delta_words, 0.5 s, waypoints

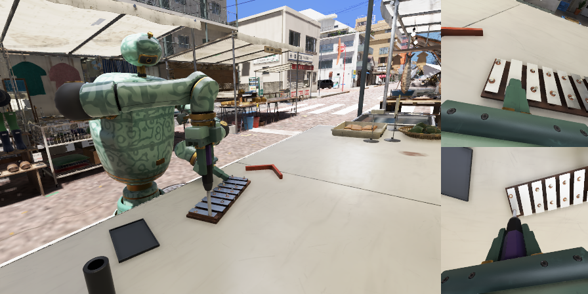R -50 211 591, 0 100 -1, 44 1 90, 29. L 1 342 836, 79 47 -39, -43 -1 -90, 0. Base. Camera 374, -1 25 97, 100 5 0

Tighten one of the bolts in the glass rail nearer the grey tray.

R right 1 up 8 ccw 2 close 10 L down 12 away 1 tipaway 1 ccw 1 tipleft 2 B500500501
